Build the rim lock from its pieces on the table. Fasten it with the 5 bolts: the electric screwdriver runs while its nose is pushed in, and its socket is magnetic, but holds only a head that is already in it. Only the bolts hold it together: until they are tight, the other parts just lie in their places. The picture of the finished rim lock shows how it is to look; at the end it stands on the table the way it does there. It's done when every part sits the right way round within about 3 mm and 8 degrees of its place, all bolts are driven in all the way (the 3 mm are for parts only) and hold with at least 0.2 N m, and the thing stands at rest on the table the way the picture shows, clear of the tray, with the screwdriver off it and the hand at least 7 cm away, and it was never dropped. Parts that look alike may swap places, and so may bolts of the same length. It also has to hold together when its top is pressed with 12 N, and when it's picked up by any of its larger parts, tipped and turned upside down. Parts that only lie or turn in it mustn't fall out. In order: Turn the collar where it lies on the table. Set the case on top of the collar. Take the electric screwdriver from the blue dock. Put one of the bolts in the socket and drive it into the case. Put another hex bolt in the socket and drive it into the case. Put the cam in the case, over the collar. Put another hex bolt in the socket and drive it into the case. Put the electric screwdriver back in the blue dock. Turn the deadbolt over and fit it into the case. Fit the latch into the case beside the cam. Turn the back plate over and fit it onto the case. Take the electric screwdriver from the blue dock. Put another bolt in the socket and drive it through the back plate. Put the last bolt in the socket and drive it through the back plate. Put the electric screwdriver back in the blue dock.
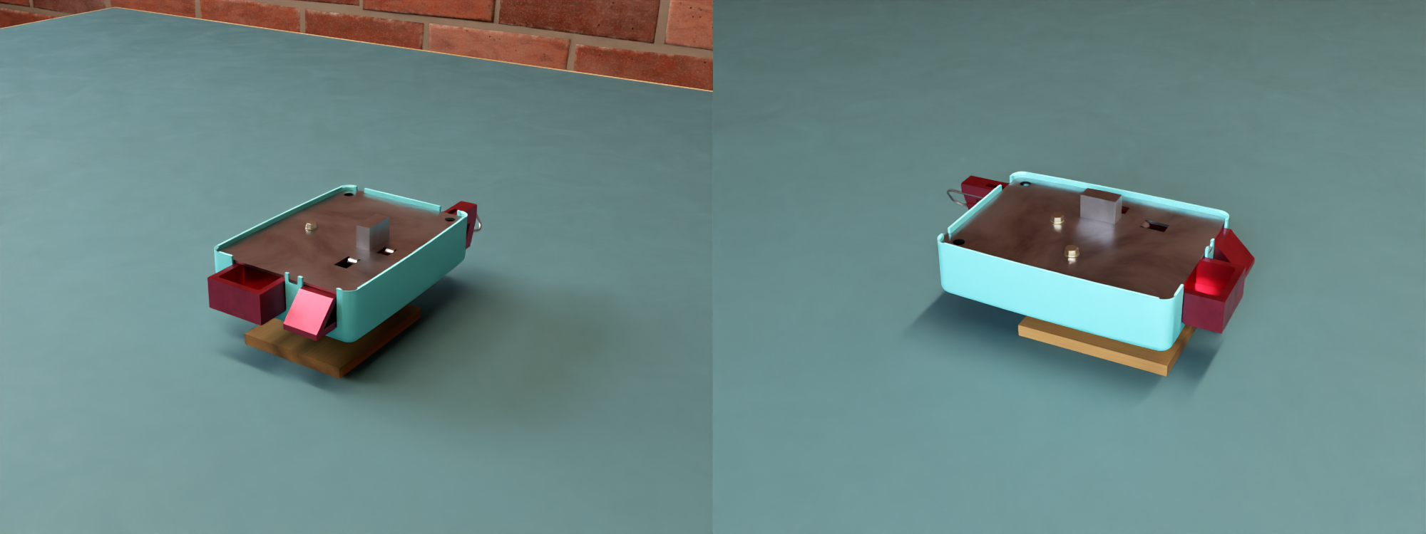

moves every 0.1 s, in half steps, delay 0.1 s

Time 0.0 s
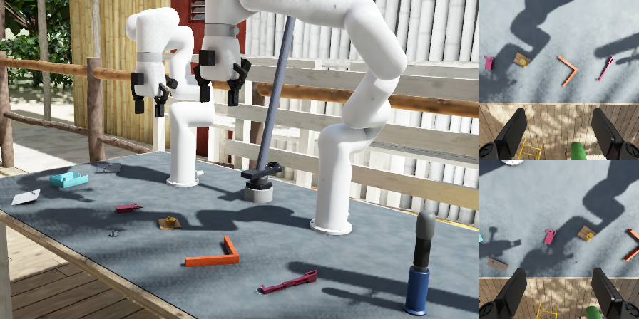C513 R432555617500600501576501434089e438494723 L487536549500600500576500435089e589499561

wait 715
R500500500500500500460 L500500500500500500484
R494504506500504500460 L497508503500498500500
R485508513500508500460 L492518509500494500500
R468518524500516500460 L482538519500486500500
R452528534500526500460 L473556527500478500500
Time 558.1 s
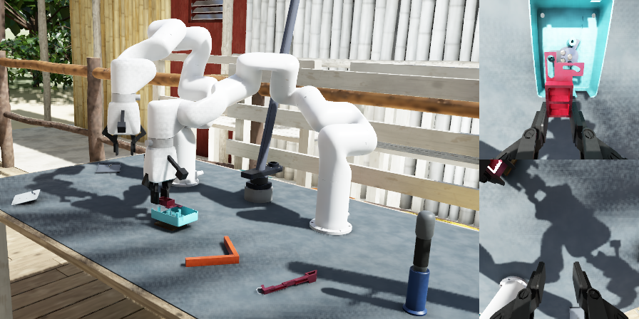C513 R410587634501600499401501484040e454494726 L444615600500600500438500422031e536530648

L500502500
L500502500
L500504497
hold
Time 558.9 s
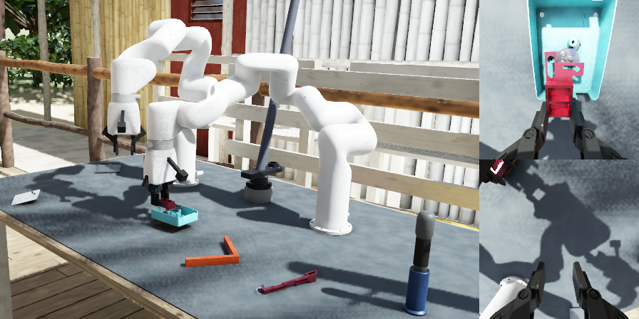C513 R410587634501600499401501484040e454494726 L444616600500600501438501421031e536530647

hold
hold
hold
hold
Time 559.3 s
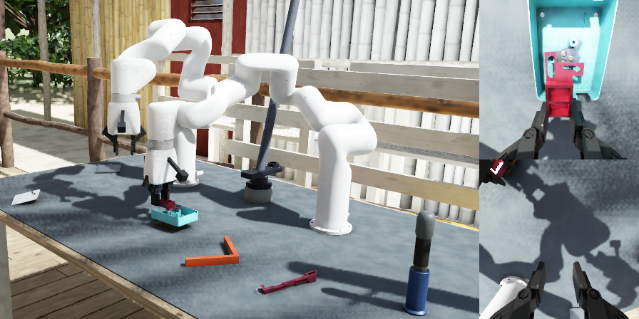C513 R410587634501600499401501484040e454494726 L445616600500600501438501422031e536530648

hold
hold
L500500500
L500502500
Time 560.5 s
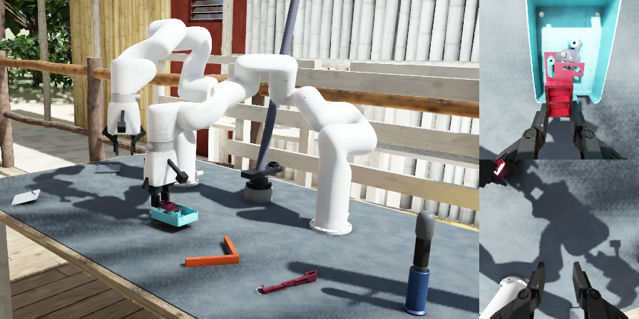C513 R410587634501600499401501484040e454494726 L445617600501600500438501421031e536531648

L499502504
hold
L499502501
L499502499
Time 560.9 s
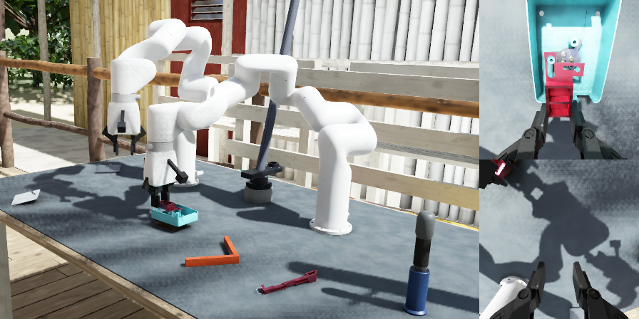C513 R410587634501600499401501484040e454494726 L445617600501600500438500422031e535531648

hold
hold
hold
hold
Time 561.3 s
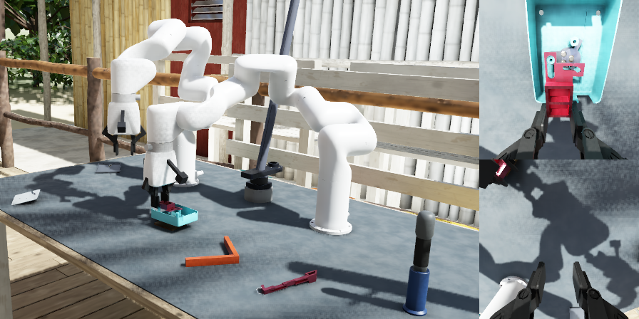C513 R410587634501600499401501485040e454494726 L444618600500600501438501421031e535531647

hold
hold
hold
hold
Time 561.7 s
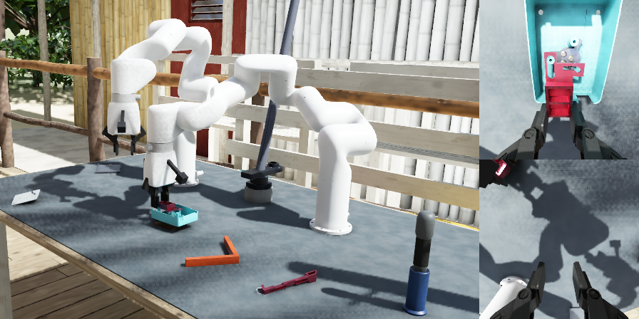C513 R410587634501600499401501484040e454494726 L444618600500600501438501421031e535531647

hold
hold
hold
hold
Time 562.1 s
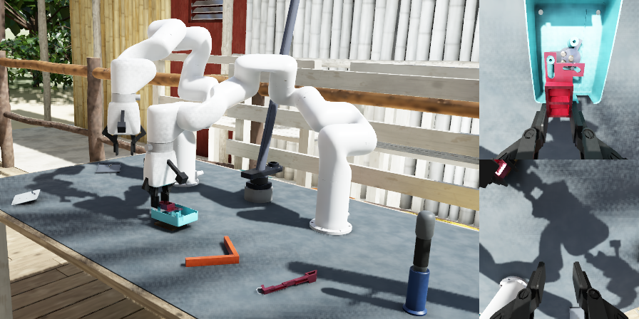C513 R410587634501600499401501484040e454494726 L444618600500600501438501422031e535531647

hold
hold
hold
hold
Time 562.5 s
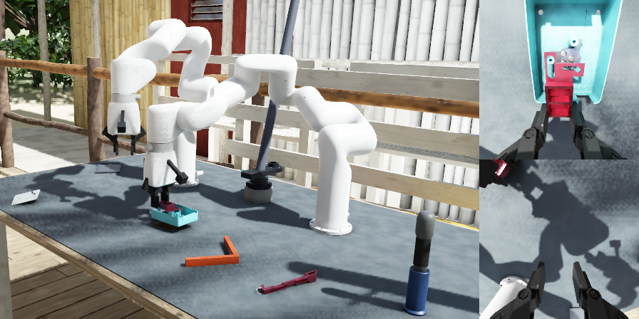C513 R410587634501600499401501484040e454494726 L444618600500600501438501421031e535531647

hold
hold
hold
hold
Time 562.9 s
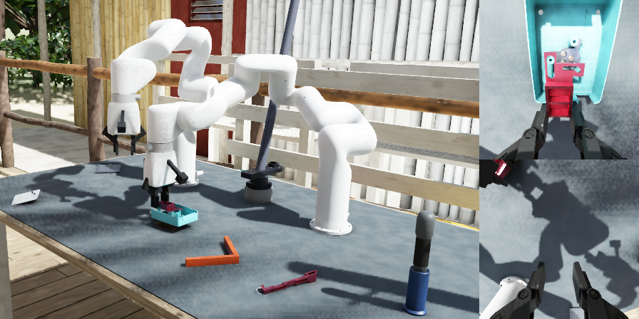C513 R410587634501600499401501484040e454494726 L444618600500600501438501421031e535531647

hold
hold
hold
hold
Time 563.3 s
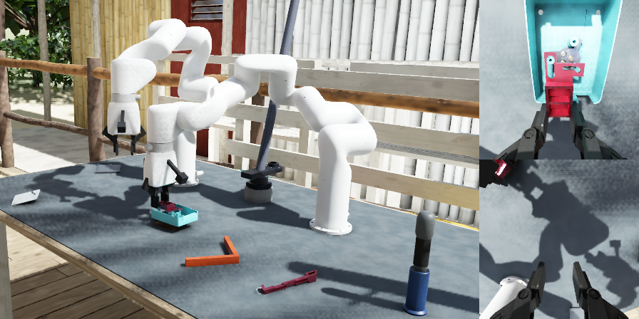C513 R410587634501600499401501484040e454494726 L444618600500600501438501421031e535531647

hold
hold
hold
hold
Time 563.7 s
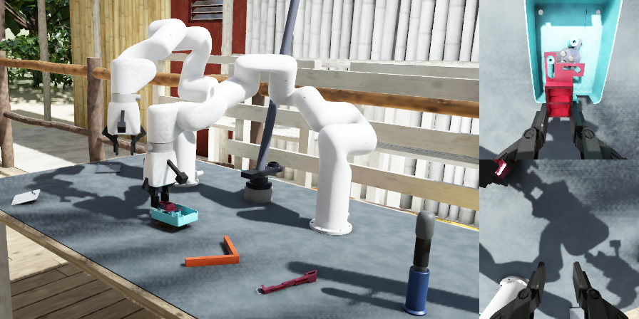C513 R410587634501600499401501484040e454494726 L444618600500600501438501421031e535531647

hold
hold
hold
hold
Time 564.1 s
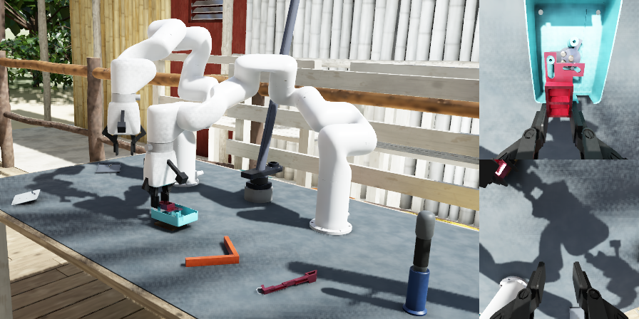C513 R410587634501600499401501484040e454494726 L444618600500600501438501421031e535531647

hold
hold
hold
hold
